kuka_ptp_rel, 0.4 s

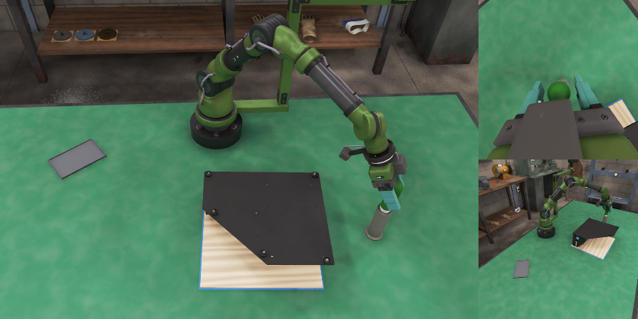R joints -38 34 3 78 3 48 -46, 424 419 176, 21 45 -87, 90 -43 0, 62. Camera 1041 -29 1005, -67 7 -74, 8 100 3

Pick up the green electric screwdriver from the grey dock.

PTP_REL {A1 0.13, A2 0.89, A3 0.19, A4 -0.06, A5 0.33, A6 -0.95, A7 0.01}
GRIP(48.5)
